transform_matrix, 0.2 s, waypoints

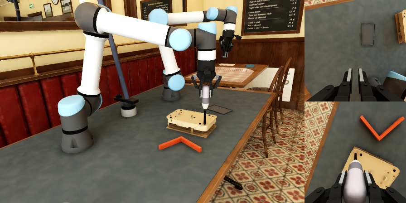R 539 -26 984, -1 1 -100, -89 -45 0, 33. L 428 538 1092, -1 -26 -97, -29 -93 25, 11. Camera 913 -887 1257, -59 74 -32, 79 61 -6
right matrix: 0.448 -0.894 -0.010 0.539 -0.894 -0.448 0.014 -0.026 -0.017 0.002 -1.000 0.984; gripper: 0.033
left matrix: 0.958 -0.285 -0.005 0.428 -0.277 -0.926 -0.257 0.538 0.069 0.248 -0.966 1.092; gripper: 0.011

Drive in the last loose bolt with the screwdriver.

right matrix: 0.447 -0.895 -0.006 0.539 -0.895 -0.447 0.020 -0.026 -0.021 -0.004 -1.000 0.978; gripper: 0.024
left matrix: 0.956 -0.293 -0.008 0.428 -0.285 -0.924 -0.256 0.538 0.068 0.247 -0.967 1.092
